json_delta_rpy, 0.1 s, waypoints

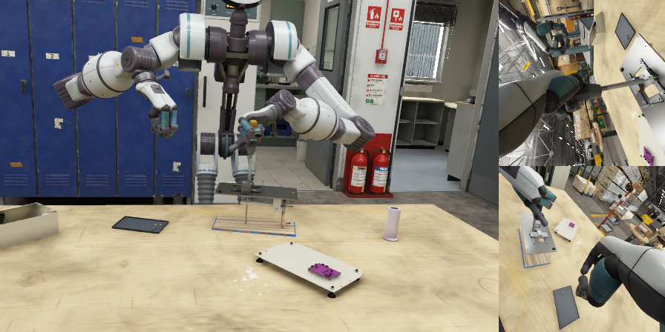R 600 -301 273, 0 0 -100, 87 50 0, 0, tips 24 46 133, 27 71 136, 9 54 92. L 684 -20 279, 91 1 -41, -6 99 -11, 0, tips 85 -118 98, 31 -43 85, 7 -45 74. Base. Camera 1966 -312 532, -95 20 -24, 19 98 6

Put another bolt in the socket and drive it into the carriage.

{"right": {"position": {"x": 0.6, "y": 0.1, "z": -0.2}, "thumb": {"thumb_x": 0.0, "thumb_y": -0.2, "thumb_z": 0.0}, "index": {"index_x": 0.0, "index_y": 0.1, "index_z": 0.1}, "middle": {"middle_x": 0.0, "middle_y": 0.1, "middle_z": 0.2}}, "left": {"position": {"x": 0.0, "y": 0.0, "z": 1.0}, "rotation": {"roll": 0.0, "pitch": 0.1, "yaw": 0.5}, "thumb": {"thumb_x": -1.3, "thumb_y": -0.5, "thumb_z": 0.6}, "index": {"index_x": 0.4, "index_y": -1.2, "index_z": -5.3}, "middle": {"middle_x": 0.4, "middle_y": -4.1, "middle_z": -3.5}}, "base": {"forward": 0.6, "left": -0.1, "turn_left": 0.0}}
